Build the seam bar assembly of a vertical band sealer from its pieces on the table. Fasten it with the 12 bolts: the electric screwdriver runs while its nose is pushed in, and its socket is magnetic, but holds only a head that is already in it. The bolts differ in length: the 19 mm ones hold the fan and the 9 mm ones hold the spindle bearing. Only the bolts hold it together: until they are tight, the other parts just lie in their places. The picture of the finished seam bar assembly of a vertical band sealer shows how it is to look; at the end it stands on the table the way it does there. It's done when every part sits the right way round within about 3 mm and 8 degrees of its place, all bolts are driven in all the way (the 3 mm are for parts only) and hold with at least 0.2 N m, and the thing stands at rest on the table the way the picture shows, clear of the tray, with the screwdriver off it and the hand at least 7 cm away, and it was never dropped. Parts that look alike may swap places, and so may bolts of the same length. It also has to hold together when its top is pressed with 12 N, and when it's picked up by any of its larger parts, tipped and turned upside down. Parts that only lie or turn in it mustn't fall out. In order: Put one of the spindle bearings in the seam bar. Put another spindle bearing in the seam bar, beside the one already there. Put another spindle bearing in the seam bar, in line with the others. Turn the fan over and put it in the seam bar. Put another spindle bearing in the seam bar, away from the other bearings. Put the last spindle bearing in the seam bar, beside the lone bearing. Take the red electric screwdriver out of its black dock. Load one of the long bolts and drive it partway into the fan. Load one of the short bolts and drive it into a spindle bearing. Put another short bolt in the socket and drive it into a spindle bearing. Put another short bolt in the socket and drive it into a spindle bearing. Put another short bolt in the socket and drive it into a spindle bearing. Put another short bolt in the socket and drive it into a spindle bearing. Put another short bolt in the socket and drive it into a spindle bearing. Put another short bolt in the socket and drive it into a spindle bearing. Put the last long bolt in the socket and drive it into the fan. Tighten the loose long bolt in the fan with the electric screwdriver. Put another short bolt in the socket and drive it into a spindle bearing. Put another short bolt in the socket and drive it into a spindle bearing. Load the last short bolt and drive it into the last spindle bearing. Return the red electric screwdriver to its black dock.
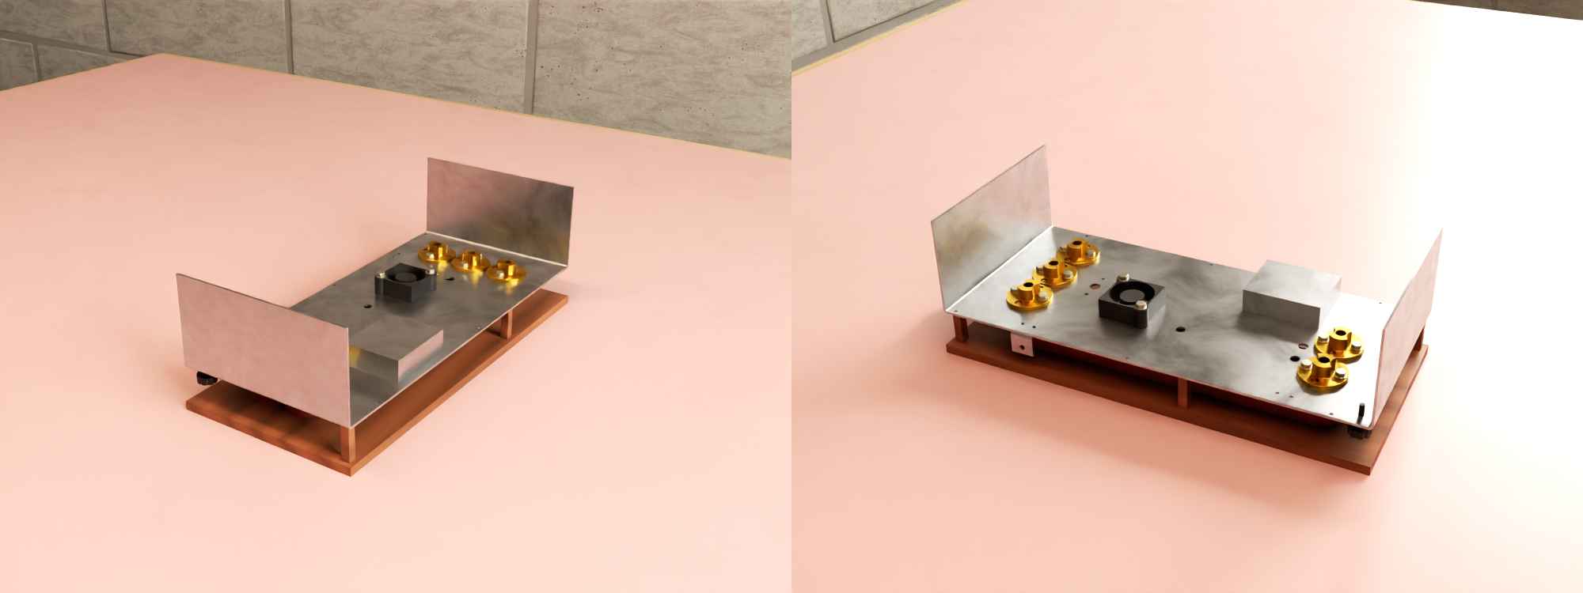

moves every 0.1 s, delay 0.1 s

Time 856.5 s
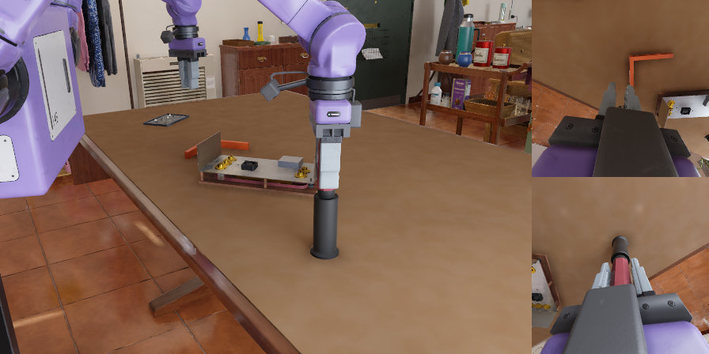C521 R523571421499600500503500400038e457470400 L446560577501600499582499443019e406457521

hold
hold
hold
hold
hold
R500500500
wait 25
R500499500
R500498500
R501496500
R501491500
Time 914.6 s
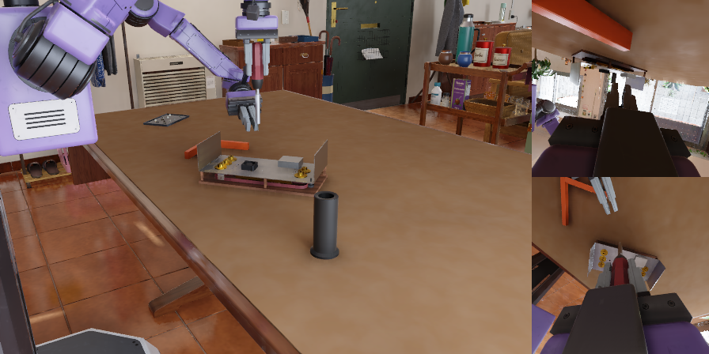C521 R494546534500600499600500505028e460469459 L488583562523547415596500526010e413505589

R497504469500540500500 L476507567518504505500
R497504468500541500500 L473506567519504504500
R496504468499541500500 L469506566519504504503e492491504
R496504467499541500500 L467506565519504504500
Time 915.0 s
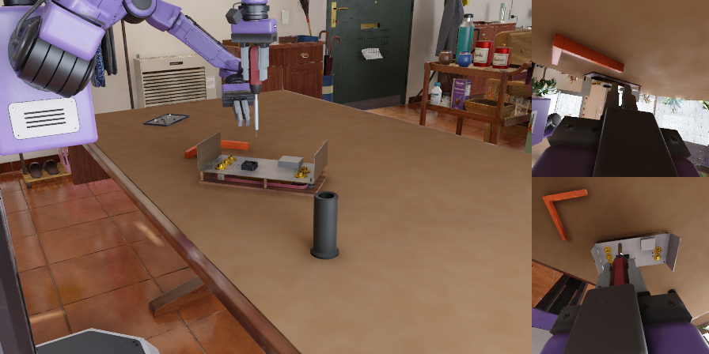C521 R494547524499600500592501461028e454463454 L481586584517564425598499522010e410503592

R496504467499540500500 L466507563519504504497
R497504466500540500500 L464507563519504503500
R497504467500540500500 L462507561519504503500
R497504469500539500500 L460507560519504503500
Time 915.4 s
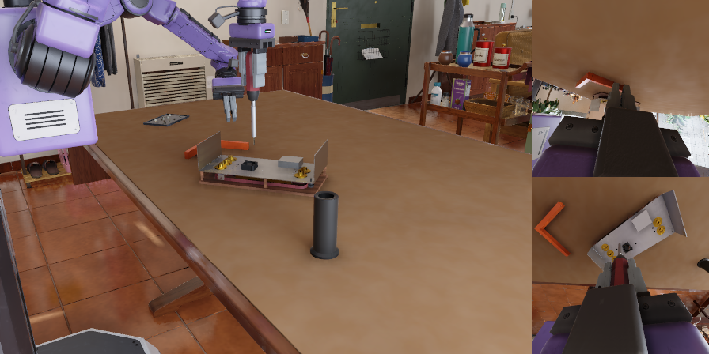C521 R492549513499600500565500424028e447459451 L469588605512579440598499518007e407500593

R497505473500536500500 L458506559519504503500
R497507478500530500500 L455506558519504503500
R498509484500523500500 L453505557519504503500e492486501
R499510490500514500500e498499500 L452506555519504503500
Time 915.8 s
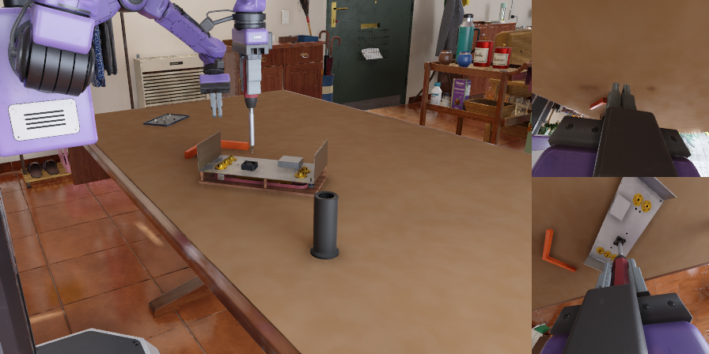C521 R491551504499600501530501405028e441456450 L456590624507590457599499514007e403497595

R500509494499508500500 L451505553519505502500
R500508497 L449505551519505502500
R499505499 L447505550519504502500
R499503500 L445505547519504502500
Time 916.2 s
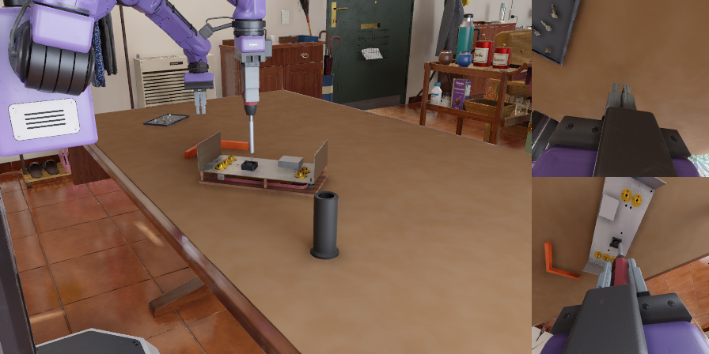C521 R491555502499600500521500402028e441456451 L440592641503597476600499509007e400492595

L447505543518504501500
R500500500501500500500 L452506537517504501500
L460508530514503501500
L471509522510502501500
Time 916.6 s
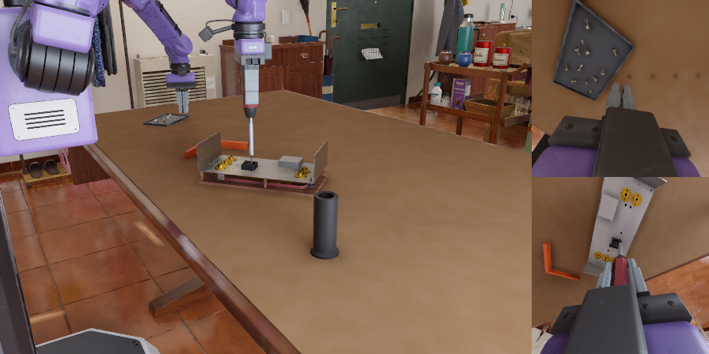C521 R491555502499600500521500402028e442457451 L423594655502600495600498504007e396489596

L483509514507501501500
L492507507
L497505503
hold
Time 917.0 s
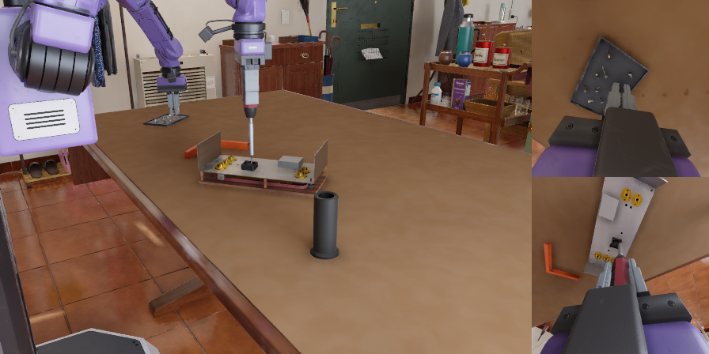C521 R491555502499600501521501402028e442456451 L417597660501600503600499503007e395489597

L500501500
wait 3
L500500499
hold
hold
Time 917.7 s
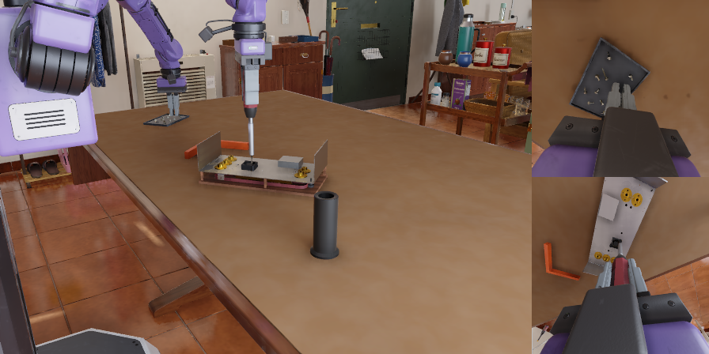C521 R491555502499600501521501402028e442456451 L417598660500600503600499503007e396489597

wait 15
R501501499
R501502499
R501503499
hold
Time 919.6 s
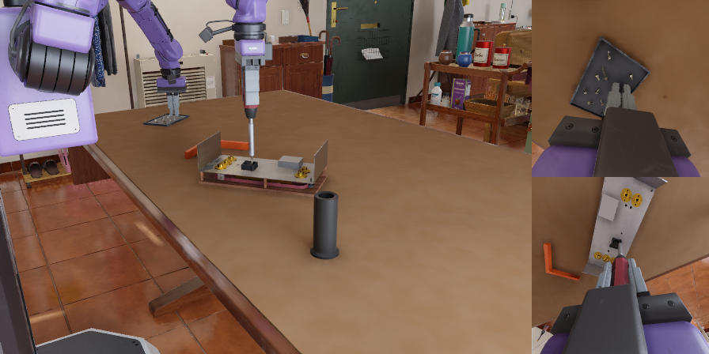C521 R491556502499600501521501402028e442457451 L417598660501600503600499503007e396489597

R500502500
R499503500
R499504500
R500499500
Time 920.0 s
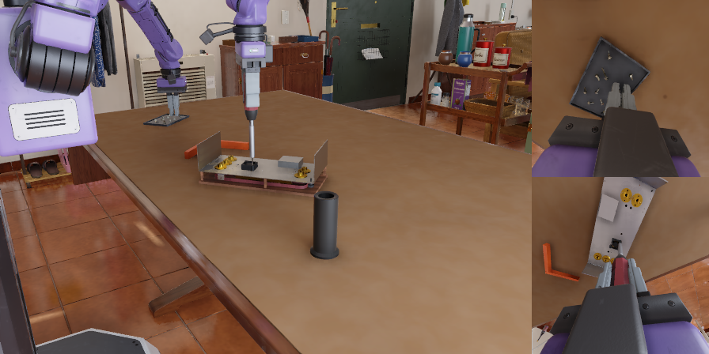C521 R491557502499600500521501402028e442457451 L417598660501600503600499503007e396489597

hold
hold
R500499500
hold
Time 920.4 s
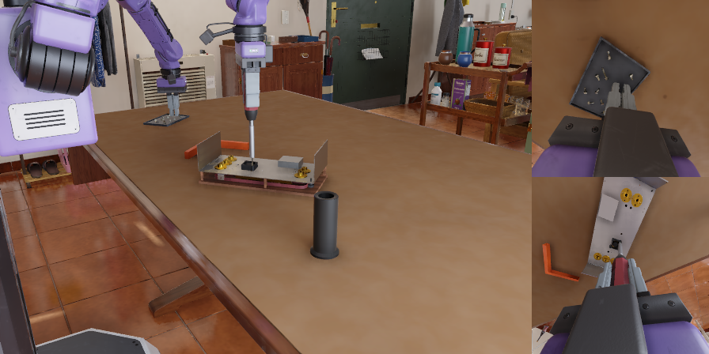C521 R492557502499600500521501402028e442457451 L417598660500600503600499503007e396489597

hold
hold
hold
hold
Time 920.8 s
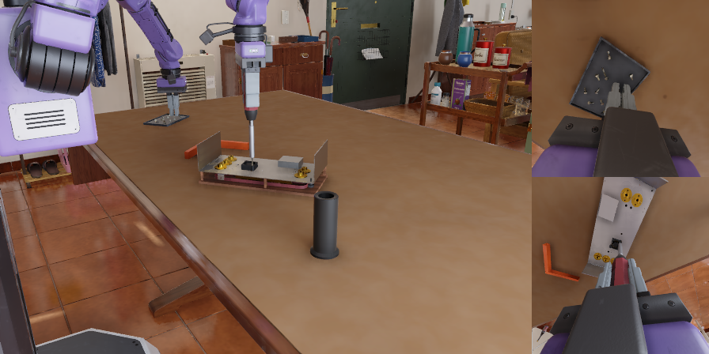C521 R491557502499600500521501402028e442457451 L417598660501600503600499503007e396489597

hold
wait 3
R501499500
hold
R500500500
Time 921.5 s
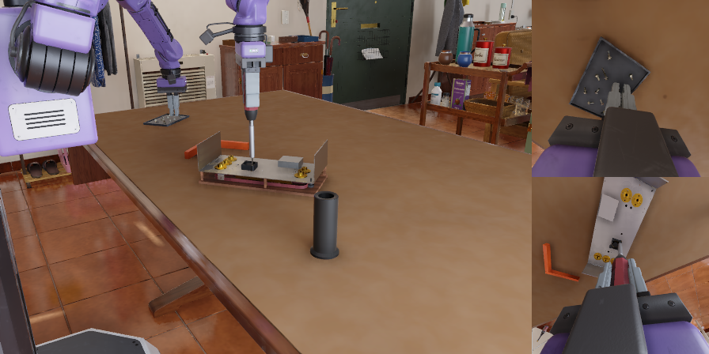C521 R492557502499600501521501402028e442457451 L417598660501600503600499503007e396489597

R499500501
R498500500
hold
R498500499
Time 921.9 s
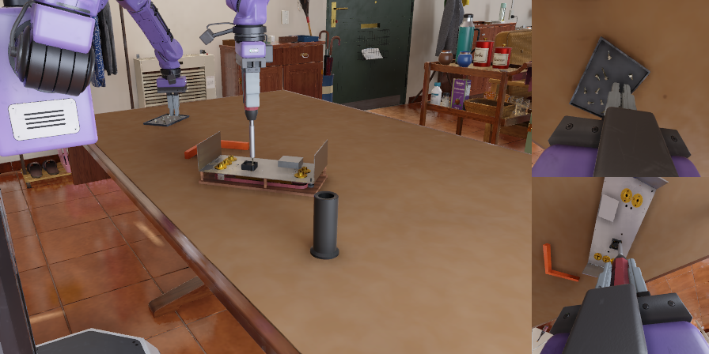C521 R491557502499600500521501402028e442457451 L417598660501600503600499503007e396489597

R499500499
R500500498
hold
R501499498
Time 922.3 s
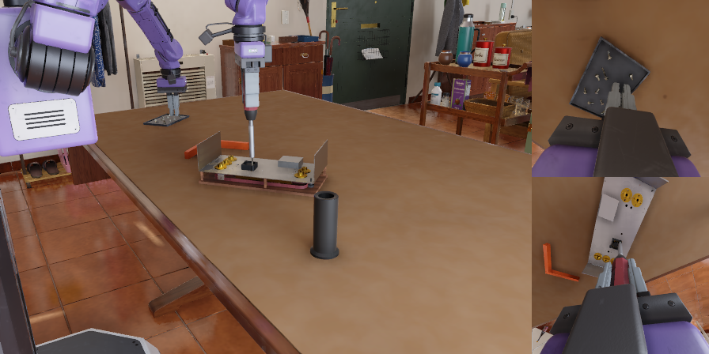C521 R491557502499600501521501402028e442457451 L417598660501600503600499503007e396489597

R501499499
R502499501
R501499502
hold
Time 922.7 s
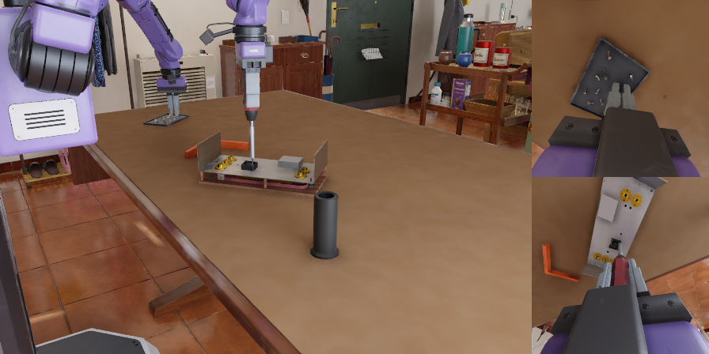C521 R492557502499600501521501402028e442457451 L417598660501600503600499503007e396489597

R499499501
R499500500
hold
hold
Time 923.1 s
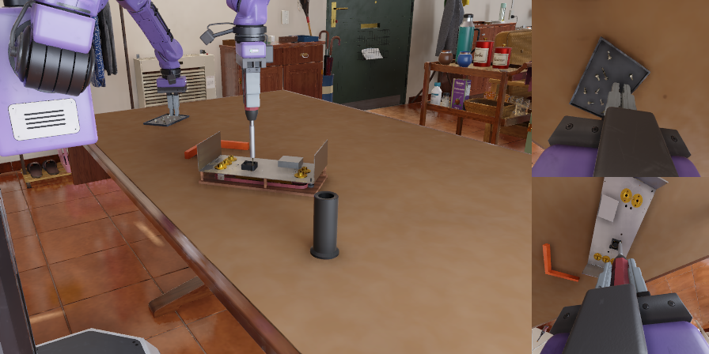C521 R492557502499600500521500402028e442457451 L417598660501600503600499503007e396489597

hold
hold
hold
hold
Re491499510
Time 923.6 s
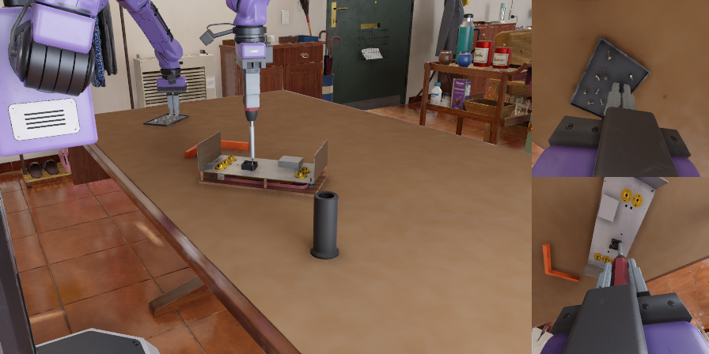C521 R492557502499600501521501402028e442457451 L417598660501600503600499503007e396489597

hold
hold
hold
R499499499
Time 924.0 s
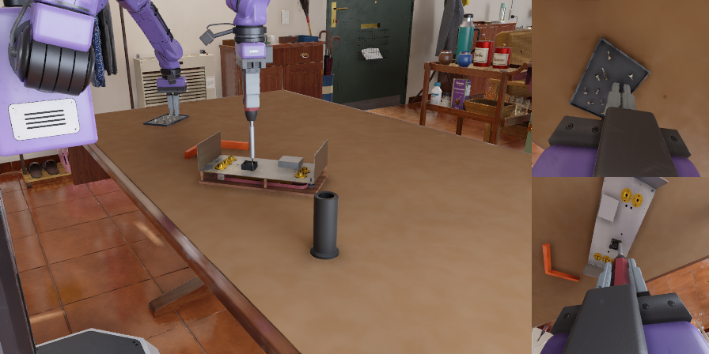C521 R492557502499600500521501402028e440457454 L417598660501600503600499503007e396489597

hold
R498499499
R499500499
hold
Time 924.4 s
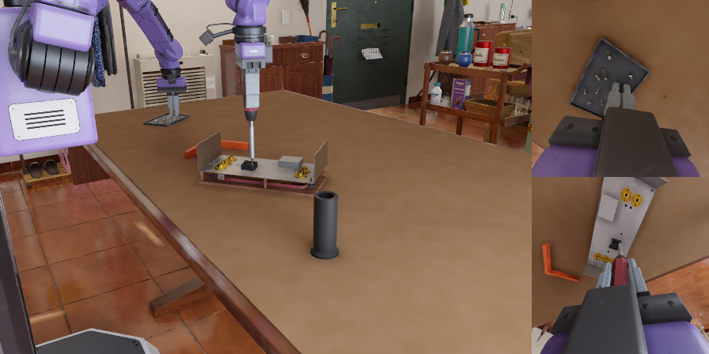C521 R491557502499600501521501402028e440457454 L417598660501600503600499503007e396489597

R501500499
hold
R501500500
R500500501
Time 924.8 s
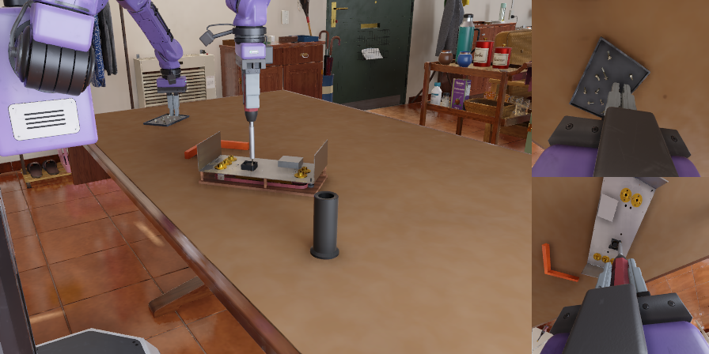C521 R492557502499600501521501402028e440457454 L417598660501600503600499503007e396489597

R500500502
R499500502
R498499501
R498499500
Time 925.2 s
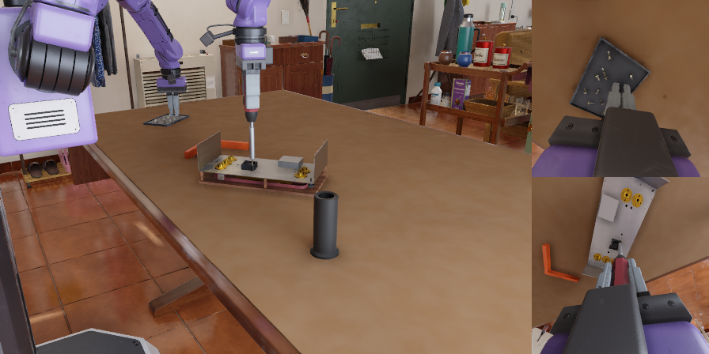C521 R491558503499600500521501402028e440457454 L417598660501600503600499503007e396489597

R498499499
R499500498
R500500497
hold
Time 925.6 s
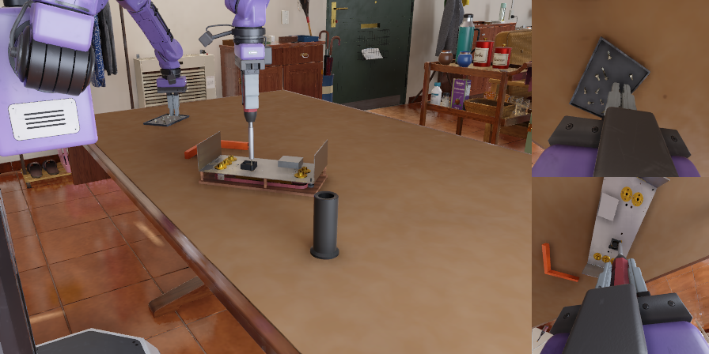C521 R491558502499600501521501402028e440457454 L417598660501600503600499503007e396489597

R501500499
R500500501
hold
R500499501
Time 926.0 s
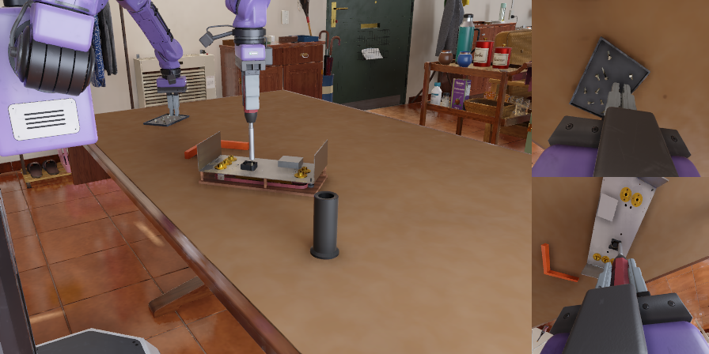C521 R491558502499600501521501402028e440457454 L417598660501600503600499503007e396489597

hold
hold
hold
Re496500505
hold
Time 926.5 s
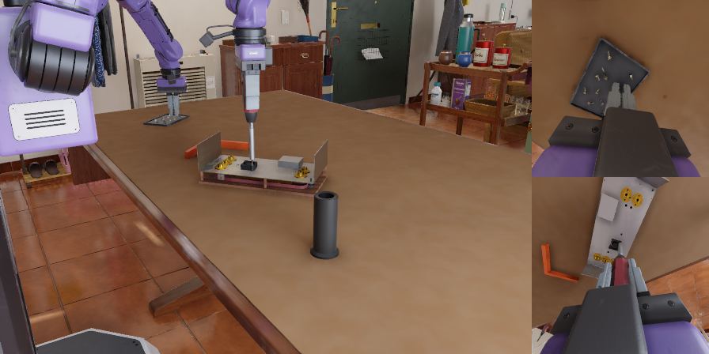C521 R491558502499600501521501402028e440457454 L417598660501600503600499503007e396489597

hold
hold
hold
R500500499
R499502499
